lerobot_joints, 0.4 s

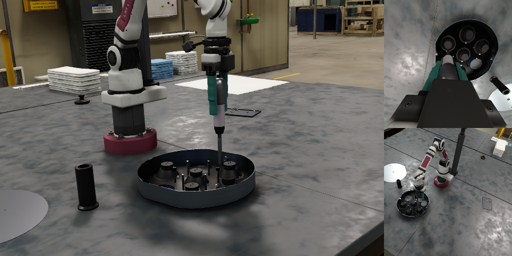R joints -2 24 99 -18 67 -28, 399 12 182, 0 -1 -100, 21 -98 1, 35. Camera 1169 -741 435, -73 63 -27, 66 75 -5
{"j1.pos": -1.8, "j2.pos": 23.7, "j3.pos": 99.3, "j4.pos": -18.4, "j5.pos": 67.0, "j6.pos": -28.2, "grip.pos": 44}

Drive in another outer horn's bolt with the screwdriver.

{"j1.pos": -1.7, "j2.pos": 24.0, "j3.pos": 102.6, "j4.pos": -17.0, "j5.pos": 62.7, "j6.pos": -26.8, "grip.pos": 0}
